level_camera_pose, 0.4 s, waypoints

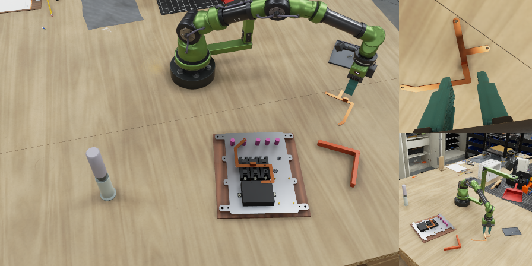R 530 962 935, 0 100 0, 52 0 85, 31. Camera 1033, 0 79 61, 100 0 0
R633741484500600500552500585031

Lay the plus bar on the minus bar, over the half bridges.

R632754484500600500552500585031
